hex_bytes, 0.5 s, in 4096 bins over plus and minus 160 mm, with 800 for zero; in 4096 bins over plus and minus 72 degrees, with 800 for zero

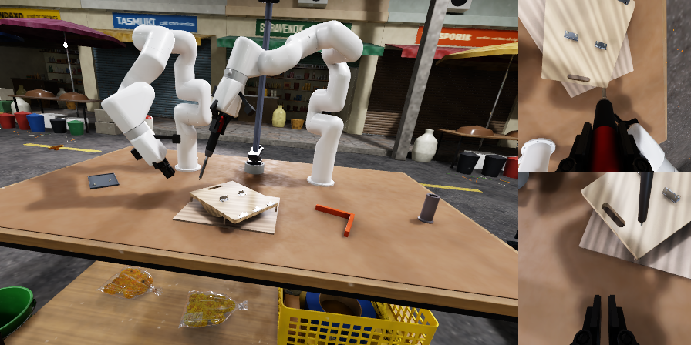R -305 284 808, 48 85 21, 18 14 -97, 8. L -128 117 810, -30 94 -15, -44 -27 -86, 30. Camera 391, 2 32 95, 100 -7 0

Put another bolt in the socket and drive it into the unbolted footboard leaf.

6967167237AC7A5BBCE61D939D274790A8C1802D3B
